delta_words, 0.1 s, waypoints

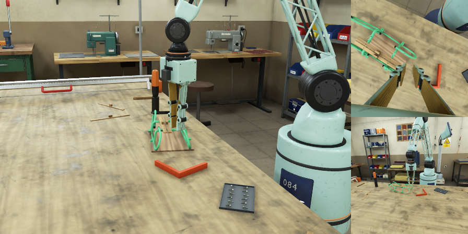R 12 422 1281, 0 100 2, 56 2 -83, 27. Base. Camera 547, 0 30 95, 100 -1 0

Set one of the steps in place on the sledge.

R right 8 down 3 near 27 tipnear 1 ccw 5 B500500500
